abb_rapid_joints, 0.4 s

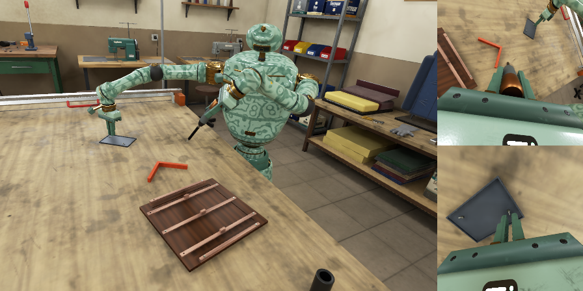R joints 94 78 -94 60 123 -92 -157, 461 -661 28, 0 0 -100, -26 -97 0, 9. L joints 99 0 -55 62 122 -97 16, 591 -124 271, -5 -69 -72, -94 -20 26, 30. Torso joints 201. Base. Camera 1481 126 598, -87 -20 -45, -26 96 8
T_ROB_R: MoveAbsJ [94.4,78.1,-93.6,59.6,122.6,-91.8,-156.6], vmax, fine, tool0;
T_ROB_R: g_MoveTo 9.0;
T_ROB_L: MoveAbsJ [98.7,0.1,-55.2,61.9,122.5,-97.4,15.9], vmax, fine, tool0;
T_ROB_L: g_MoveTo 29.8;
Set_torso [200.6];
Set_base [0.0,0.0,0.0];

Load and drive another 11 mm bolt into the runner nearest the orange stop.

T_ROB_R: MoveAbsJ [93.3,77.7,-93.9,59.2,122.5,-90.3,-155.9], vmax, fine, tool0;
T_ROB_R: g_MoveTo 9.5;
T_ROB_L: MoveAbsJ [98.7,0.2,-55.1,62.0,122.5,-97.3,16.0], vmax, fine, tool0;
T_ROB_L: g_MoveTo 0.3;
